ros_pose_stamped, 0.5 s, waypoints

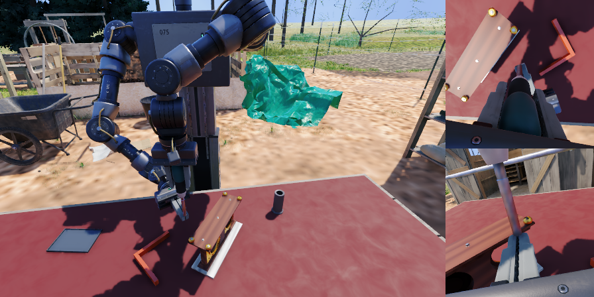R 537 39 148, 81 57 -14, 58 -82 0, 2. L 548 45 285, 0 0 -100, 2 -100 0, 34. Base. Camera 1036 199 665, -88 -5 -48, -5 100 -2
right_pose: {position: {x: 0.5372, y: 0.0393, z: 0.1475}, orientation: {x: -0.721, y: -0.228, z: -0.624, w: 0.198}}
right_gripper: {position: 0.0019}
left_pose: {position: {x: 0.5480, y: 0.0448, z: 0.2849}, orientation: {x: -1.000, y: -0.011, z: 0.002, w: 0.002}}
left_gripper: {position: 0.0343}
base: {forward: 0.0000, left: 0.0000, turn_left: 0.000}

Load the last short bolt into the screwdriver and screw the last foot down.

right_pose: {position: {x: 0.5365, y: 0.0393, z: 0.1474}, orientation: {x: -0.722, y: -0.228, z: -0.622, w: 0.199}}
right_gripper: {position: 0.0159}
left_pose: {position: {x: 0.5477, y: 0.0447, z: 0.2853}, orientation: {x: -1.000, y: -0.011, z: 0.002, w: 0.002}}
left_gripper: {position: 0.0246}
base: {forward: 0.0000, left: -0.0001, turn_left: -0.001}
